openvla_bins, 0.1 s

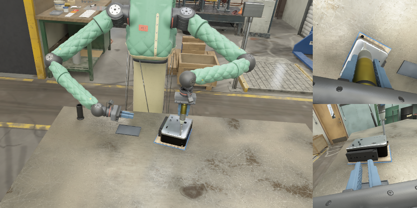R -152 73 1671, 98 18 5, -5 51 -86, 14. L 148 51 1503, -6 86 51, -100 -8 1, 33. Base. Camera 1041, 5 -86 -51

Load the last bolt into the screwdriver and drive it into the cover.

128 128 128 128 128 128 32 128 128 128 128 128 128 0 128 128 128
